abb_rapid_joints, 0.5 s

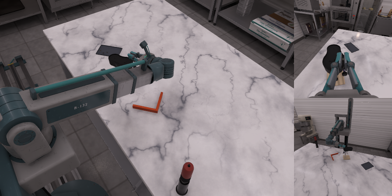R joints -3 77 69 69 74 -93 68, 590 245 224, -17 95 -26, 97 20 12, 6. Torso joints 691. Base. Camera 136 -548 972, 37 54 -76, 82 -57 0
MoveAbsJ [-2.9,76.5,68.5,68.5,73.7,-93.4,67.8], vmax, fine, tool0;
g_MoveTo 5.9;
Set_torso [691.4];
Set_base [0.0,0.0,0.0];

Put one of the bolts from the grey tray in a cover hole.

MoveAbsJ [-1.8,73.9,66.8,66.8,74.9,-93.4,65.8], vmax, fine, tool0;
g_MoveTo 0.0;
Set_base [0.0,0.1,0.0];
